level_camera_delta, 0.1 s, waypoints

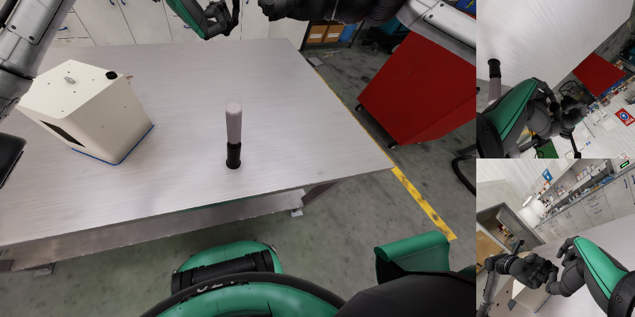R 32 92 411, -94 26 -21, -24 -8 97, 20, tips 17 22 107, 17 71 108, 7 44 74, -10 40 66, -21 39 59. L 9 95 413, 97 -18 17, -15 -98 -15, 10, tips 18 -29 106, 18 -62 108, 7 -45 65, -10 -42 58, -21 -41 53. Base. Camera 440, 4 85 53, 100 -5 0

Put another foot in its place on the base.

R503499500501499500500t500500500i500500500m500500500r500500500l501500500 L448507501505507518496t500498499i500504498m500500500r500500500l501501501 B500500500
